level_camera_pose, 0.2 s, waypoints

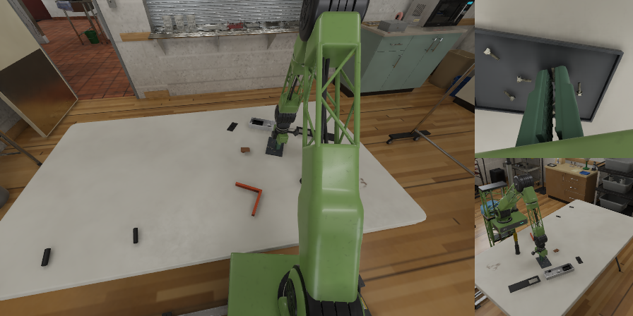R 234 744 747, 1 100 1, 15 1 -99, 6. Base. Head 2 48. Camera 747, 0 74 67, 100 0 0
R558686437501600501515501401006 B500500500 E500500

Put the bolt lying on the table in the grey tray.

R558687437501600501515501401000
